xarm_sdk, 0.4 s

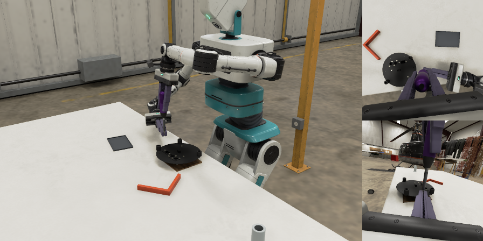R 368 -99 74, 29 95 -15, 96 -30 -1, 2. L 375 -88 207, 17 0 -99, 4 -100 0, 33. Base. Camera 1081 1237 751, -48 -79 -38, -85 52 -2
right.set_servo_cartesian([368.3, -99.0, 74.2, -177.5, -81.5, 70.4])
right.set_gripper_position(12)
left.set_servo_cartesian([375.1, -88.1, 206.7, 179.8, -9.7, 2.5])
left.set_gripper_position(221)
base.move(0.0, 0.0, 0.0)

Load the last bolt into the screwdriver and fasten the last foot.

right.set_servo_cartesian([368.1, -98.7, 77.5, -177.7, -82.3, 70.6])
right.set_gripper_position(0)
left.set_servo_cartesian([374.6, -89.1, 202.6, 180.0, -9.7, 2.5])
left.set_gripper_position(154)
